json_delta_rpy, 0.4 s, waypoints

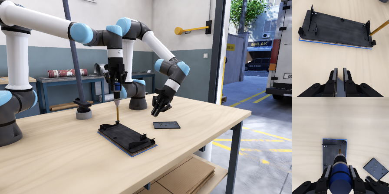R 322 59 242, -1 1 -100, -3 100 1, 35. L 465 209 104, -22 -52 -83, -97 0 26, 12. Camera 1067 -408 379, -72 66 -22, 67 74 0

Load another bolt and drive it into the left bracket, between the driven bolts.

{"right": {"position": {"x": -0.8, "y": 0.7, "z": -9.3}, "rotation": {"roll": 0.0, "pitch": 0.0, "yaw": 0.5}, "grip": 0.30}, "left": {"position": {"x": 0.8, "y": 59.0, "z": -24.6}, "rotation": {"roll": 21.9, "pitch": -7.2, "yaw": 18.0}}}
